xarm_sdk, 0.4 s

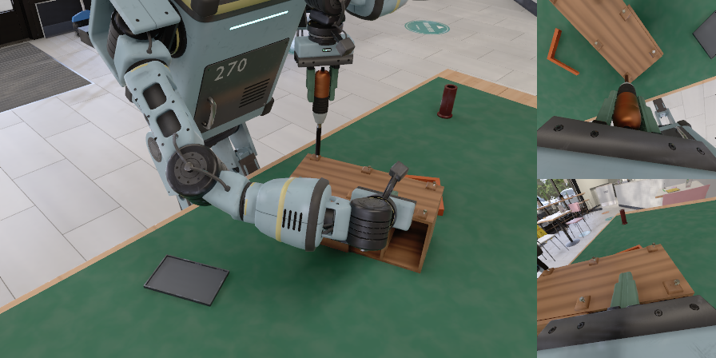R 545 -7 151, -32 87 -37, 94 35 1, 0. L 333 7 298, 0 0 -100, -57 -82 0, 33. Base. Camera 945 -726 752, -59 56 -58, 69 72 -1
right.set_servo_cartesian([545.0, -6.6, 151.3, 179.2, -68.3, 111.2])
right.set_gripper_position(0)
left.set_servo_cartesian([333.1, 6.7, 298.1, 180.0, 0.0, -35.0])
left.set_gripper_position(257)
base.move(0.0, 0.0, 0.0)

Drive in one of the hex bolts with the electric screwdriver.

right.set_servo_cartesian([544.4, -6.9, 146.4, 180.0, -67.7, 110.5])
right.set_gripper_position(2)
left.set_servo_cartesian([333.2, 6.3, 292.4, 180.1, 0.0, -35.0])
left.set_gripper_position(179)
base.move(-0.1, 0.1, 0.0)
